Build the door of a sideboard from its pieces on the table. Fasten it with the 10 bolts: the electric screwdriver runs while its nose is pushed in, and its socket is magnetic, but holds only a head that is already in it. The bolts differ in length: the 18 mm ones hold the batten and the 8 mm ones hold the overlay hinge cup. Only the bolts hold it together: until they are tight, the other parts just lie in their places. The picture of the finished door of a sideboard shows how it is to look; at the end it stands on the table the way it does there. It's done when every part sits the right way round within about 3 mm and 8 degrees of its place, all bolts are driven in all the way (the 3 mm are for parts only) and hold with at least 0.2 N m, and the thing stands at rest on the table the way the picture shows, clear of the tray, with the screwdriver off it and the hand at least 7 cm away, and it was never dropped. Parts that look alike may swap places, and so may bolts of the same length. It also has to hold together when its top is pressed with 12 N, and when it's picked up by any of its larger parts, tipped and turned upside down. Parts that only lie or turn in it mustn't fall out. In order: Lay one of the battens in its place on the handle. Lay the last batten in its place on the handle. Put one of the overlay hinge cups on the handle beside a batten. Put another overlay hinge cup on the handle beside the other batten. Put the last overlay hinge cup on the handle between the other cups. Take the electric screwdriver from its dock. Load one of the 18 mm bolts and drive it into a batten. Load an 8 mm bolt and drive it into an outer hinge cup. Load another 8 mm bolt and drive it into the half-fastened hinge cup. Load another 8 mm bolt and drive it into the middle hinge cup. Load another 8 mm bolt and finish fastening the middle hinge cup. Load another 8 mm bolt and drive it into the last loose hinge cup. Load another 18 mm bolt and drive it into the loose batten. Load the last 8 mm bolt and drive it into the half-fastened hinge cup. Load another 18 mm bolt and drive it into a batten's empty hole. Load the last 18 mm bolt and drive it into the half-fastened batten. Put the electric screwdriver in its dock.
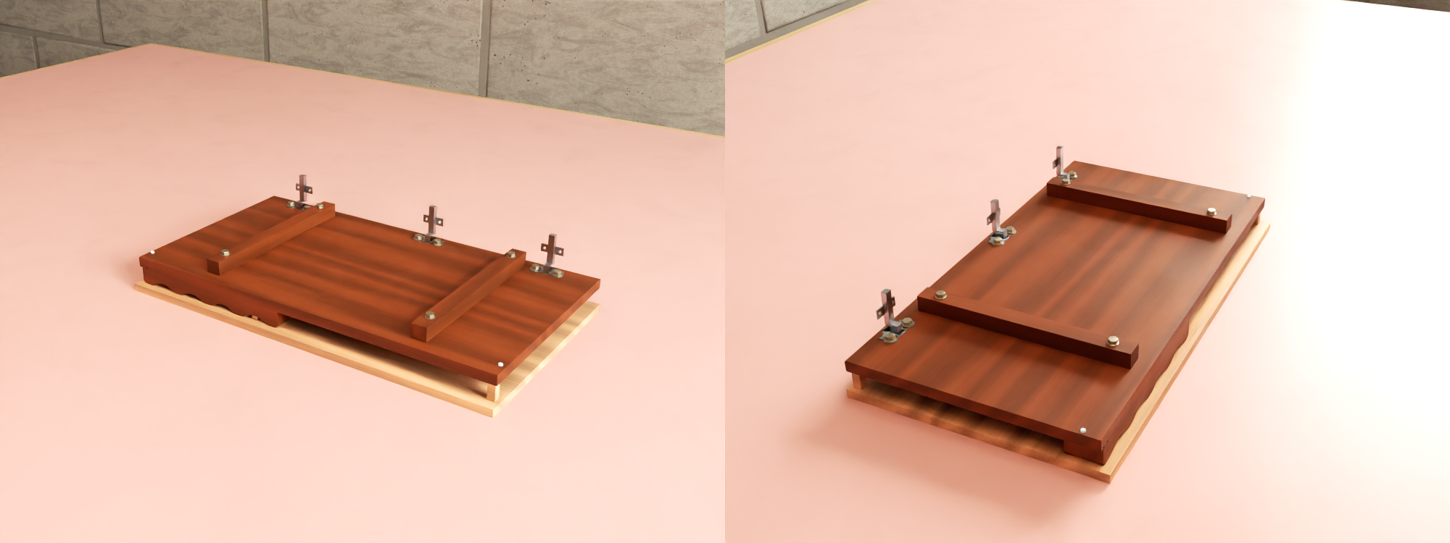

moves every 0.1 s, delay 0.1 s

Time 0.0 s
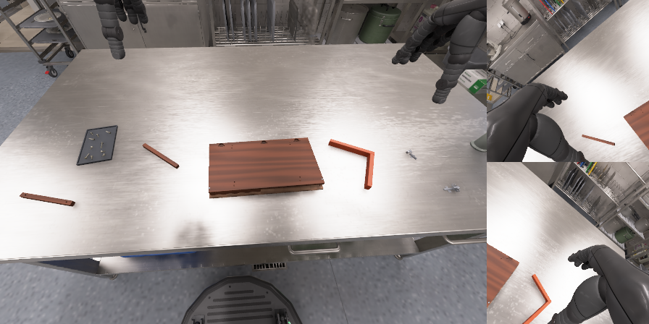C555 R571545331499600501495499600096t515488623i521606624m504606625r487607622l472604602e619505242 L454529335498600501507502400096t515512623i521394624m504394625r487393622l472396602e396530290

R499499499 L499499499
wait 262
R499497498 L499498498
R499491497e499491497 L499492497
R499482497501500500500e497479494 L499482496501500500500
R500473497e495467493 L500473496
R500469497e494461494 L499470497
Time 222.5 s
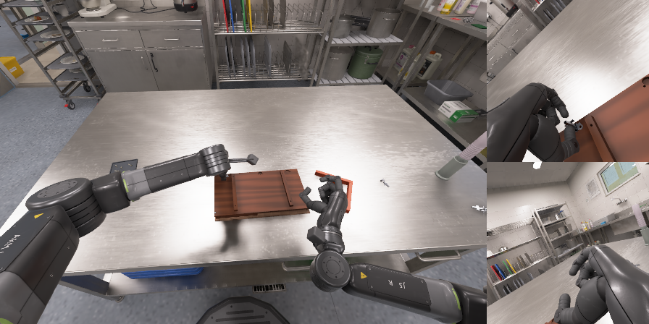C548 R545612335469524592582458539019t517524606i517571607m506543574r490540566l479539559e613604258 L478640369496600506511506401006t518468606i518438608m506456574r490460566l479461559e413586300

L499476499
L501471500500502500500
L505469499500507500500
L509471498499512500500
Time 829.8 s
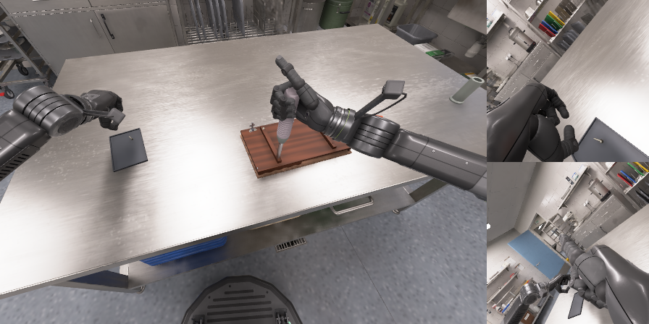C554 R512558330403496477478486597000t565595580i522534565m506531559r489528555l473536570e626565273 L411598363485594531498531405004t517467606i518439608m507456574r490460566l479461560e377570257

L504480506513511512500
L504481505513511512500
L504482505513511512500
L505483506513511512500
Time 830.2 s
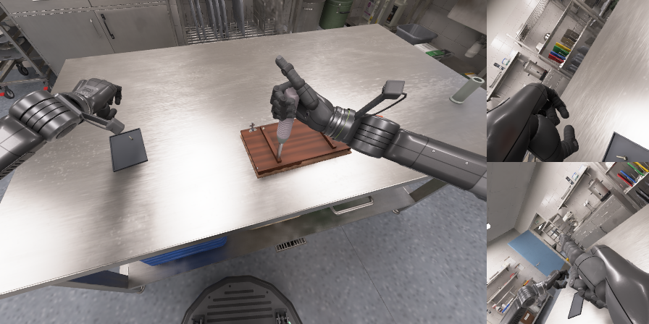C554 R512558330403496477478486597000t565595580i522534565m506531559r489528555l473536570e626565273 L413590366476583550478546414004t517467606i518439608m507456574r490460566l479461560e375569255

L505484505513511513500
L506484504513511513500
L506484503512511513500
L506485503511511513500
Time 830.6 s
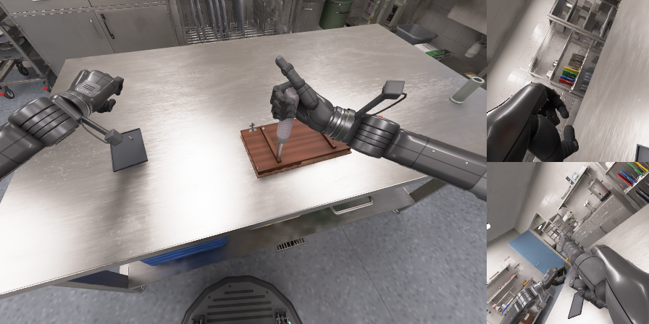C554 R512558330403496477478486597000t565595580i522534565m506531559r489528555l473536570e626565273 L415583369471569567458554427004t517467606i518439608m507456574r490460566l479461560e374569252

L507487503511512514500
L507487503511512514500
L507488502510512514500
L507489502510511514500
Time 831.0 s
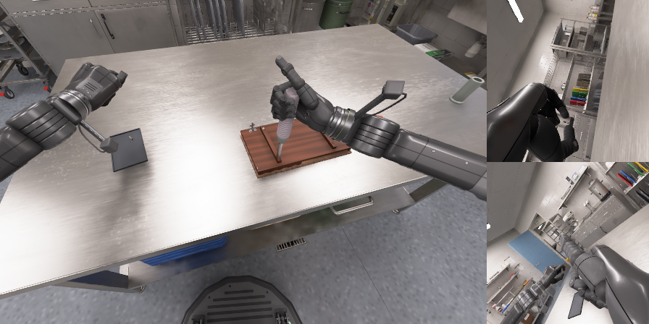C554 R512558330403496477478486597000t565595580i522534565m506531559r489528555l473536570e626565273 L418578370472552580437553443004t517467606i518439608m507456574r490460566l479461560e374569251

L508490501510511514500
L508491501510512514500
L508492500509512514500
L508492500509512514500
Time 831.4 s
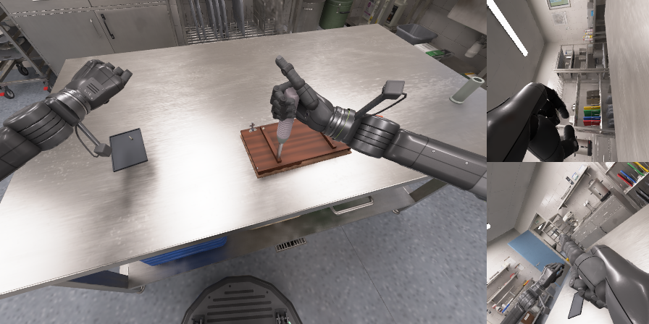C554 R512558330403496477478486597000t565595580i522534565m506531559r489528555l473536570e626565273 L421574371476536590420545461004t517467606i518439608m507456574r490460566l479461560e373568250

L509493500509512514500
L508494500509512515500
L509495499508513515500
L508496498508513515500
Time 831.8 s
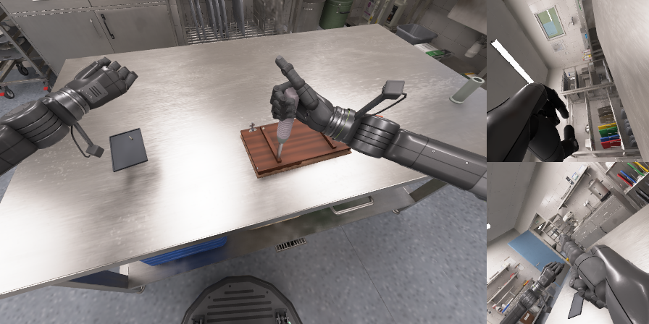C554 R512558330403496477478486597000t565595580i522534565m506531559r489528555l473536570e626565273 L425571371486521597407531480004t517467606i518439608m507456574r490460566l479461560e373565251

L508497497508512515500
L508499498507512515500
L508499499507512515500
L507499499506513515500
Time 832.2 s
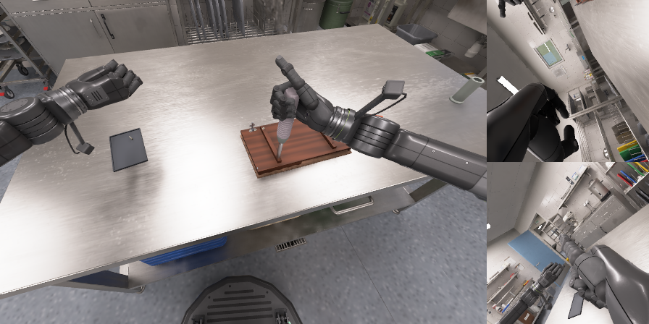C554 R512558330403496477478486597000t565595580i522534565m506531559r489528555l473536570e626565273 L428571370499510600401513498004t517467606i518439608m507456574r490460566l479461560e372561252

L508500498506513516500
L507500497506513516500
L507502497506513516500
L506503497506513515500
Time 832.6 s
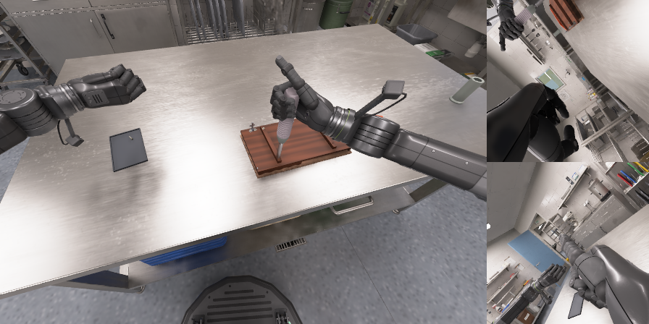C554 R512558330403496477478486597000t565595580i522534565m506531559r489528555l473536570e626565273 L431571369516503599402491516004t517467606i518439608m507456574r490460566l479461560e372557254

L505504497505513515500
L505505496505513516500
L505505496504512516500
L504506496504512516500
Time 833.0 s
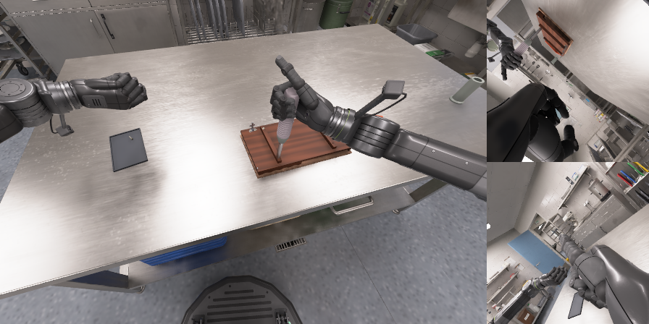C554 R512558330403496477478486597000t565595580i522534565m506531559r489528555l473536570e626565273 L434574367532501595410469531004t517467606i518439608m507456574r490460566l479461560e373555257

L504506497504513516500
L504507497503513516500
L503508497503513516500
L502509496503512516500
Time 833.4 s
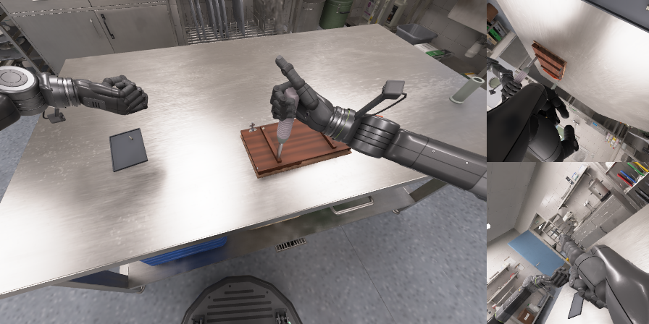C554 R512558330403496477478486597000t565595580i522534565m506531559r489528555l473536570e626565273 L435578366548506588426449544004t517467606i518439608m507456574r490460566l479461560e375553260

L502509496502513516500
L501509496502513516500
L500510497501513516500
L499511497501512517500
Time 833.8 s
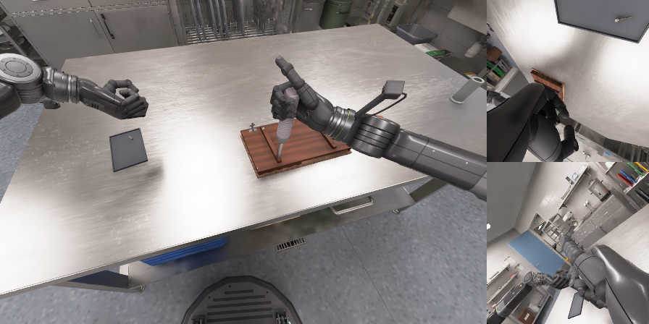C554 R512558330403496477478486597000t565595580i522534565m506531559r489528555l473536570e626565273 L435583364562516577450432554004t517467606i518439608m507456574r490460566l479461560e378550266

L499511497501512517500
L498512496500512517500
L497512496500513517500
L496512496499512517500
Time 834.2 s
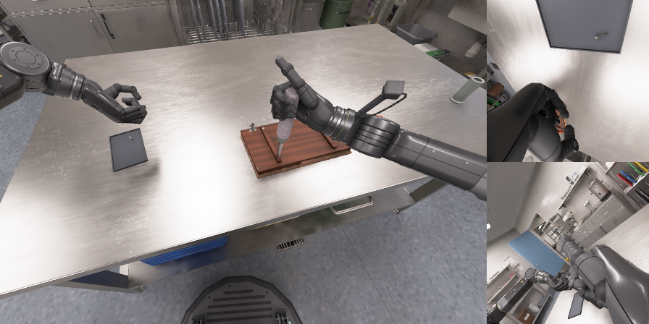C554 R512558330403496477478486597000t565595580i522534565m506531559r489528555l473536570e626565273 L434588362568529568473424559004t517467606i518439608m507456574r490460566l479461560e380548269

L496511496499512517500
L495511496498511517500
L494512496498512517500
L494512497497511517500
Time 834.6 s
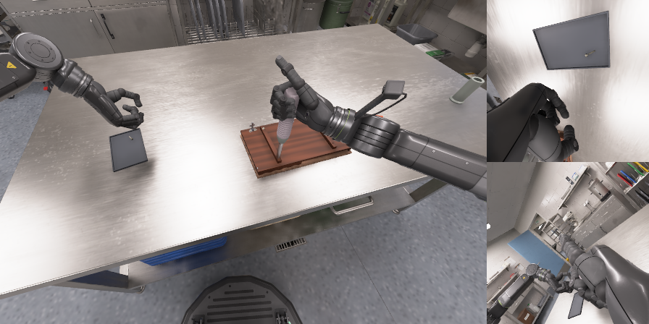C554 R512558330403496477478486597000t565595580i522534565m506531559r489528555l473536570e626565273 L432593360569546556501422563004t517467606i518439608m507456574r490460566l479461560e384545274

L493512497497511518500
L494512497497511518500
L493512497496510518500
L492512497495509518500
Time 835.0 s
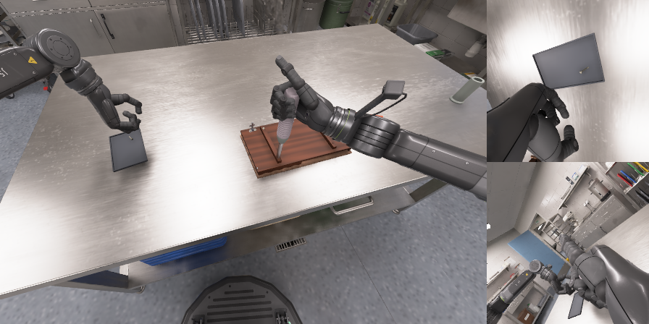C554 R512558330403496477478486597000t565595580i522534565m506531559r489528555l473536570e626565273 L428599359564564543528428564004t517467606i518439608m507456574r490460566l479461560e388542279

L491511497495509519500
L491511497495509518500
L490511497494509518500
L490510498494508518500
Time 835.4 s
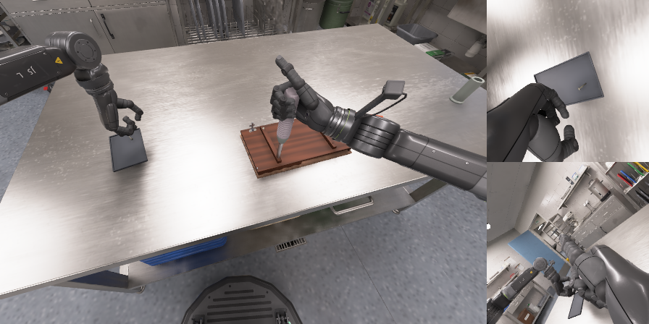C554 R512558330403495477478486597000t565595580i522534565m506531559r489528555l473536570e626565273 L423605357549582528555445563004t517467606i518439608m507456574r490460566l479461560e395540285

L491509498493507519500
L491510498493506519500
L491511497493506519500
L491511497493505518500
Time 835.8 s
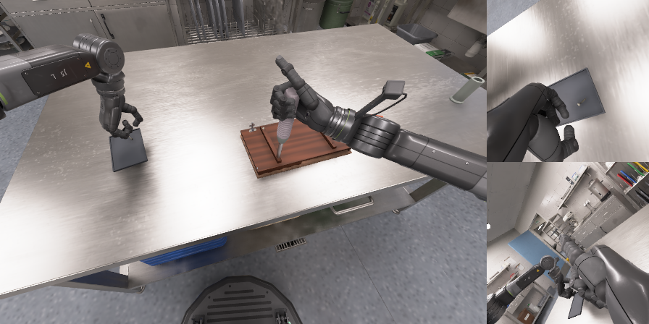C554 R512558330403495477478486597000t565595580i522534565m506531559r489528555l473536570e626565273 L419608356532593518570464562004t517467606i518439608m507456574r490460566l479461560e401539289

L492510497493504517500
L493509497493503515500e523502513
L495507497494503513500
L495506498495502512500
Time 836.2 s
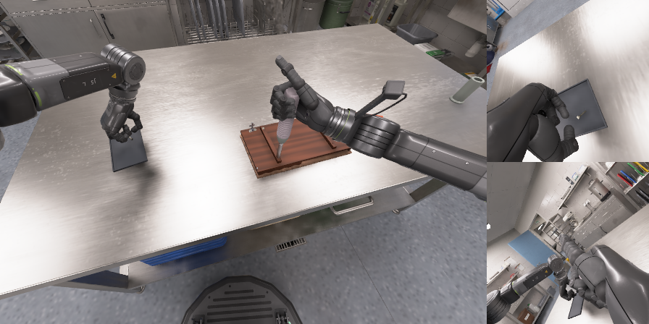C554 R512558330403495477478486597000t565595580i522534565m506531559r489528555l473536570e626565273 L415612355511599507579487560004t517467606i518439608m507456574r490460566l479461560e409540294

L495505498496501510500
L496505499497501508500
L498503499498501505500
L498502499499501503500
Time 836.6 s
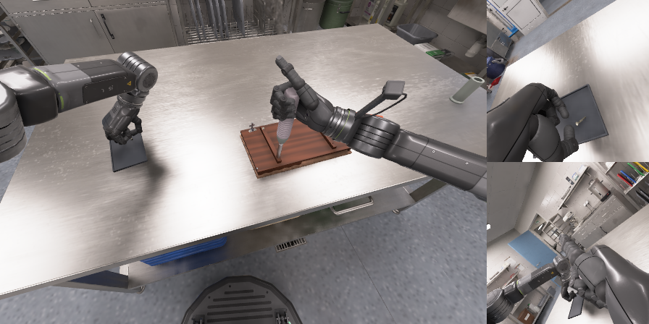C554 R512558330403495477478486597000t565595580i522534565m506531559r489528555l473536570e626565273 L413614355499600502581500559004t517467606i518439608m507456574r490460566l479461560e415542297

L499500499499500502500
hold
hold
hold
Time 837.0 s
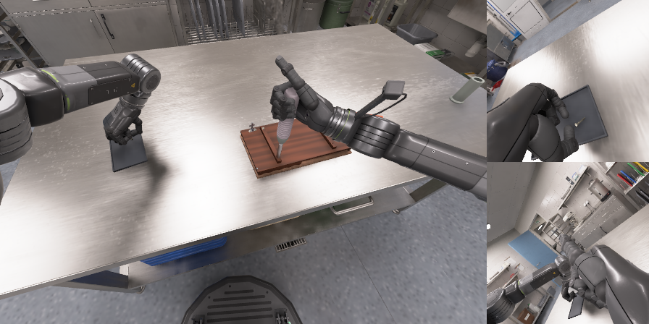C554 R512558330403495477478486596000t565595580i522534565m506531559r489528555l473536570e626565273 L412615355497600500581503559004t517467606i518439608m507456574r490460566l479461560e416542298

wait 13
L499500500
L498501501
L497502503
L496503504500501499500
L497503503
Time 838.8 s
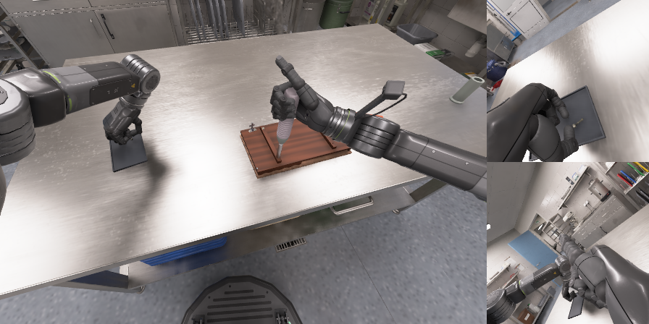C554 R512558330403495477478486596000t565595580i522534565m506531559r489528555l473536570e626565273 L411616356497600500581502558004t517467606i518439608m507456574r490460566l479461560e417544298

L497504502
L498504502
L499505501
L500505501
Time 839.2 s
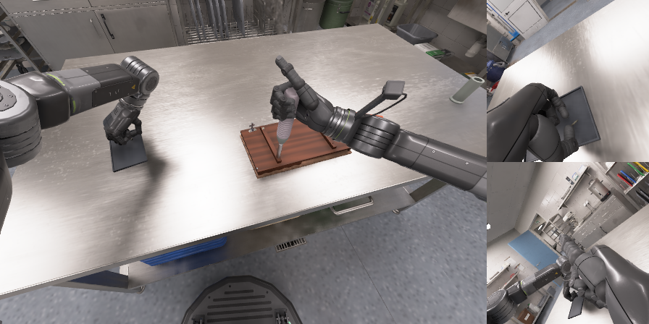C554 R512558330403495477478486596000t565595580i522534565m506531559r489528555l473536570e626565273 L410617357498600500582502558004t517467606i518439608m507456574r490460566l479461560e418545299

L500505500
L500504499
L499503499
L499502499
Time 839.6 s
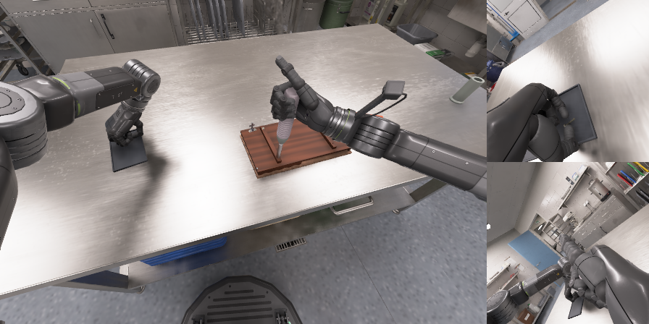C554 R512558330403495477478486597000t565595580i522534565m506531559r489528555l473536570e626565273 L410619357497600500582502558004t517467606i518439608m507456574r490460566l479461560e419546299

L500499499
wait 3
Li499500500
Lt500498500i500502500
Lt500496500i500505500
Lt500496500
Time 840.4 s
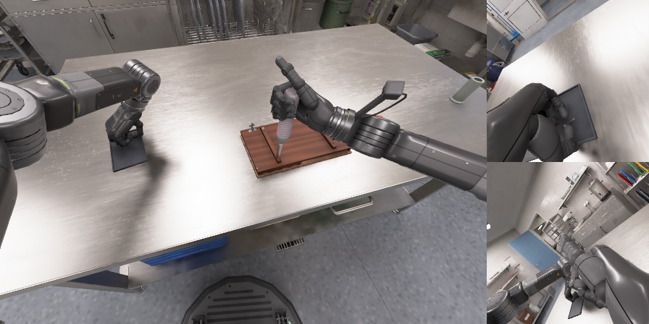C554 R512558330403495477478486596000t565595580i522534565m506531559r489528555l473536570e626565273 L410619357497600500582502558004t517466606i518440608m507457574r490460566l479461560e419546299

L500499500t500497500i500505500
Li501505500
Lt500499500i501505500
Lt500498500
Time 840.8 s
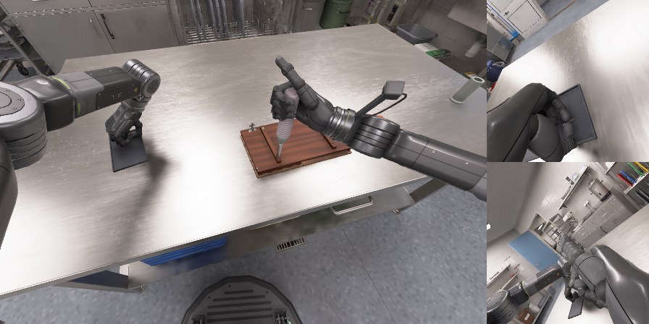C554 R512558330403495477478486596000t565595580i522534565m506531559r489528555l473536570e626565273 L411619357497600500582502558000t517462606i519446608m507457574r490460566l479461560e419546299

Lt500497500
Lt500501500
L499500499t500500499i500502499m500500499r500500499l500500499
L499501499m500500498r500500498l500500498
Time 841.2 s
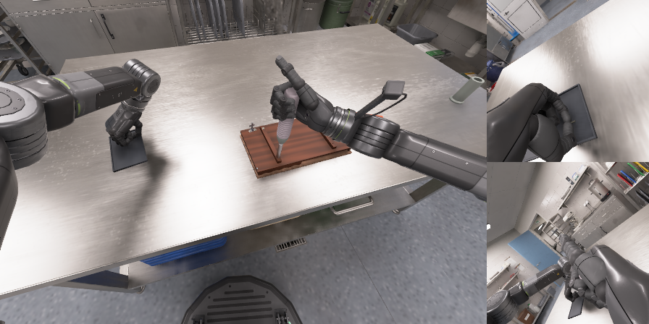C554 R512558330403495477478486596000t565595580i522534565m506531559r489528555l473536570e626565273 L411619357497600500582502558000t517461607i519448608m507457574r490460566l479461560e419546299

Lt500499499
Lr500500498
Lm500500499l500500499
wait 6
L500499499
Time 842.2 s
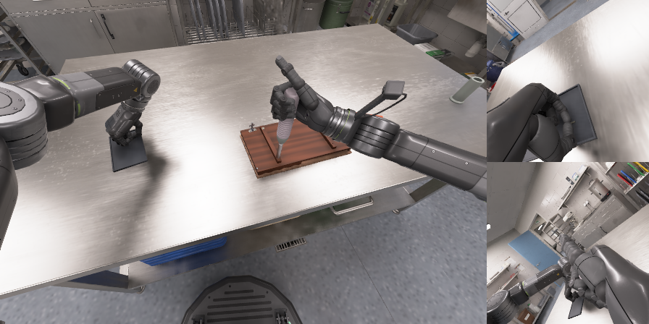C554 R512558330403495477478486596000t565595580i522534565m506531559r489528555l473536570e626565273 L410619357497600500582502558000t517462606i519449608m507456571r490460563l479461557e419547299

L500497499
L500494499
L500492500
L499492499
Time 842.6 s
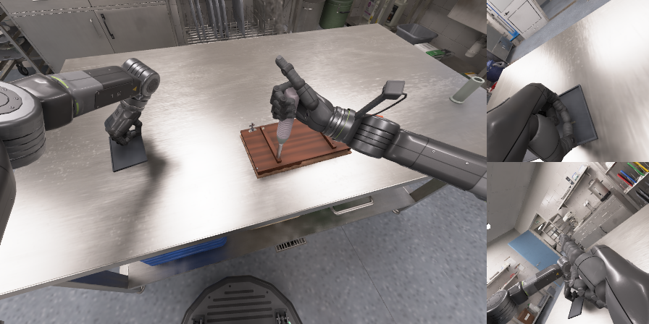C554 R512558330403495477478486597000t565595580i522534565m506531559r489528555l473536570e626565273 L410618357497600500582502558000t517462606i519449608m507456571r490460563l479461557e418546299

hold
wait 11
R500503500
R501500500 L501496499500499499500
R503496500 L502492497499498498500
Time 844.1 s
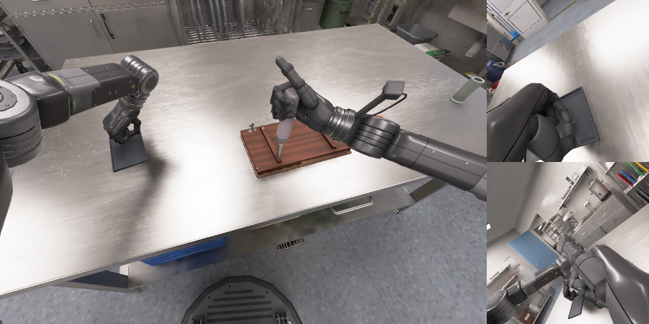C554 R512558330403495477478486597000t565595580i522534565m506531559r489528555l473536570e626565273 L410617357497600500582502558000t517462606i519449608m507456571r490460563l479461557e418545299

R510495493502500506500 L504492494499495496500
R518496484507500511500 L505494490498493494500
R524498477511500514500 L507497486497490491500
R524499475512500514500 L508497483496487489500
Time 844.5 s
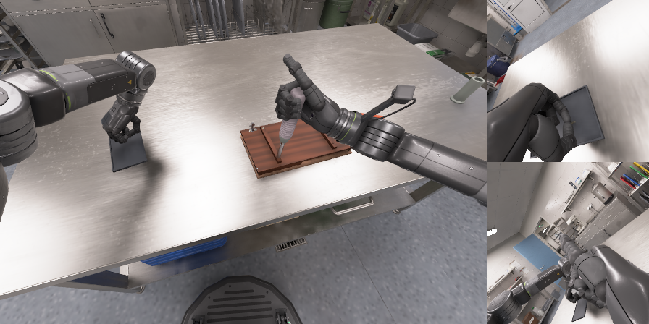C555 R516556327403490477479481596000t565595580i522534565m505531559r489528555l473536570e628568268 L412615355502600499578499562000t517462606i519449608m507456571r490460563l479461557e417544298

R524502475513500515500 L509498481496485488500
R524505476512500514500 L509498480496485487500
R517503483508500510500 L509499479496485487500
R508499492 L509499479495485487500
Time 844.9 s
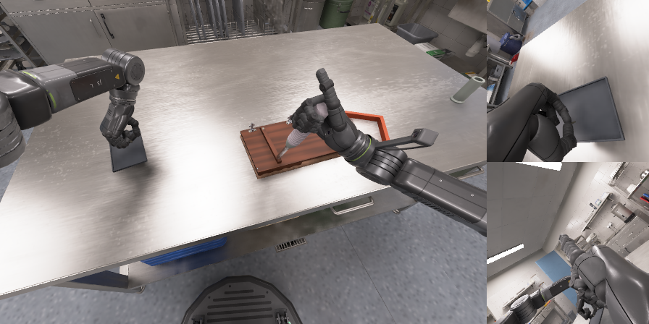C555 R526557318406476474485462591000t565595580i522534565m505531559r489528555l473536570e630576258 L416614348518598496565491576000t517462606i519449608m507456571r490460563l479461557e411544295

R501491497 L510499480495485487500
R499484498 L511499480495485486500
R496475501498500497500 L511499479496485486500
R490471507496500495500 L510498479496485487500
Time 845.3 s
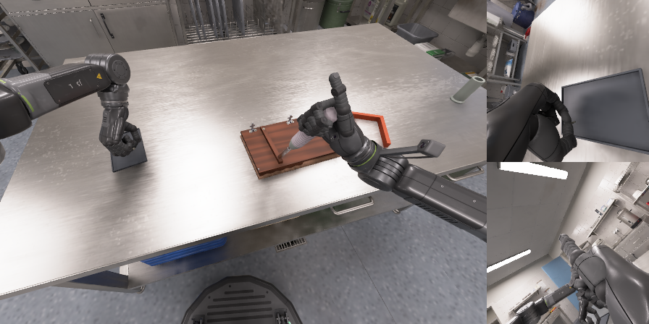C555 R528555316408472473486458590000t565595580i522534565m505531559r489528555l473536570e631576256 L422614340536593496546487588000t517462606i519449608m507456571r490460563l479461557e404546291

R478470512495498496500 L510498480495485487500
R466475515494496500500 L510499481495485487500
R454484516494494504500 L511500481495484486500
R447496514495493507500 L510500480496485486500
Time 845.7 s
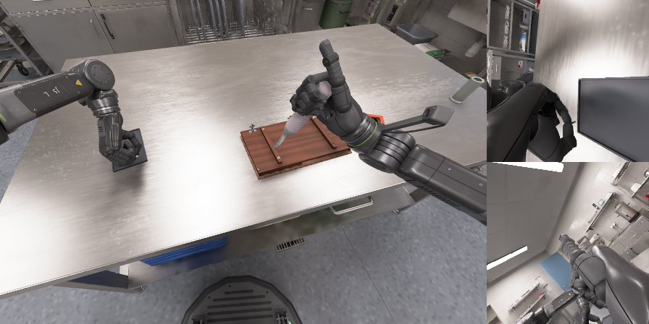C554 R520544321408474472482465592000t565595580i522534565m505531559r489528555l473536570e627575265 L427613333552585500524486596000t517462606i519449608m507456571r490460563l479461557e395548285

R441502511496492508500 L511499478496485486500
R438503508496491508500 L511498477496485486500
R438500505497490506500 L511499478495485487500
R439499502498490505500 L511499479496486487500
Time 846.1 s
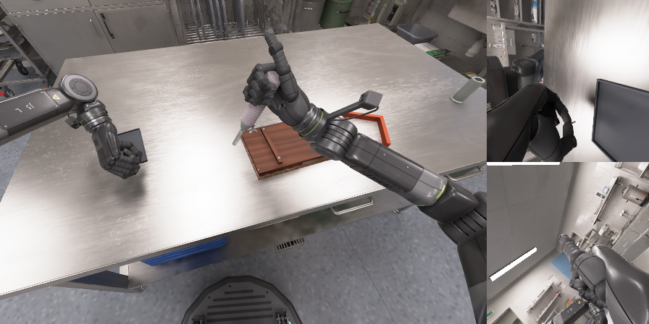C555 R499544326415462464475469592000t565595580i522534565m505531559r489528555l473536570e609586281 L432613325566575508501489599000t517462606i519449608m507456571r490460563l479461557e386552276

R441498501499490503500 L510499481496487488500e484505478
R443499499500491502500 L509498483496488489500
R447499497501492501500 L508498486497489491500
R452501496501492500500 L507500487497491492500
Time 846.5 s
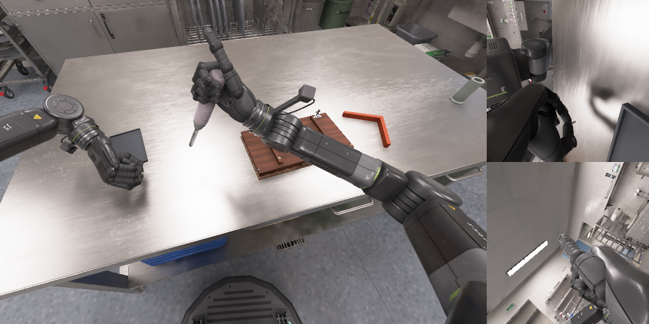C554 R476543326423457454464469588000t565595580i522534565m505531559r489528555l473536570e589589294 L437613318575564517481496598000t517462606i519449608m507456571r490460563l479461557e380554267

R464506496501494499500 L506499490498493494500
R476514497501496499500 L506499492499494495500
R488519498 L505499493499496496500
R496519498 L504499495
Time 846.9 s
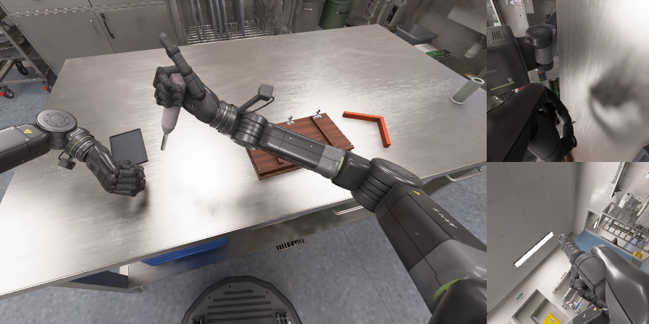C555 R462550323426457448458468585000t565595580i522534565m505531559r489528555l473536570e576591296 L441616313578558522472501596000t517462606i519449608m507456571r490460563l479461557e376559261

R500515498 L502498497500499499500
R501510499
R501505499
L501499499
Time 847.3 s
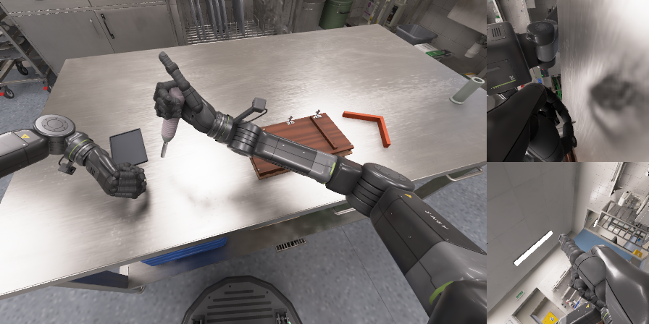C554 R459554325427457446456469584000t565595580i522534565m505531559r489528554l473536570e573590298 L441612313579556525468502595000t517462606i519449608m507456571r490460563l479461557e375556259

hold
hold
hold
Lt501498500i501502498m500500499
Li501503498m500500498r500499499l500500499
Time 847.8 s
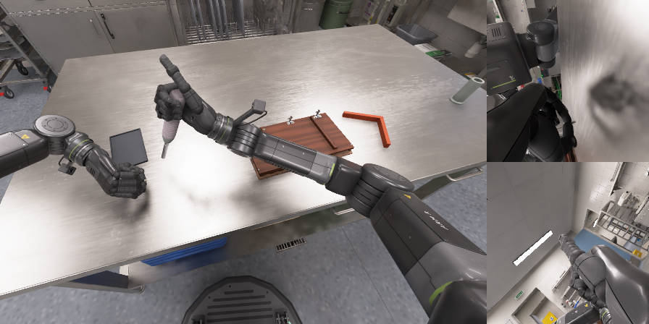C554 R459554325427457446456468584000t565595580i522534565m505531559r489528554l473536570e573590298 L441612313579556525468502595000t517462606i519449608m507456571r490460563l479461557e375556259

Lm500500497r500499498l500499498
Lt500498499
Li500503498r500499498
Lm500500499l500500499
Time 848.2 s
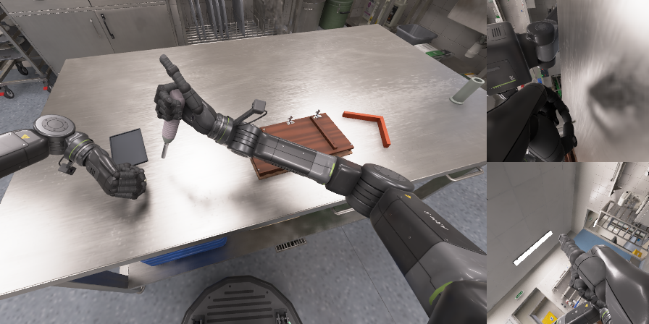C554 R459554325427457446456468584000t565595580i522534565m505531559r489528554l473536570e573590298 L441612313579556525468502595000t518462606i520449608m507456568r490459561l479460555e375556259

hold
hold
hold
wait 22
R501498497501498500500
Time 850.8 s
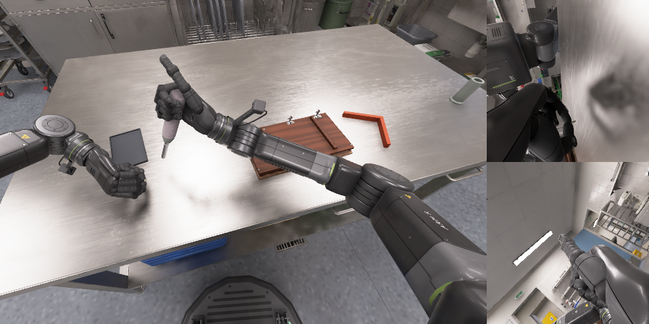C554 R459554325427457446456468584000t565595580i522534565m505531559r489528554l473536570e573590298 L441612313579556525468502595000t518462606i519449608m507456568r490458560l479460555e375556259

R501498494502496500500
R501498490504493501500
R502498486506491501500
R502498483507488501500
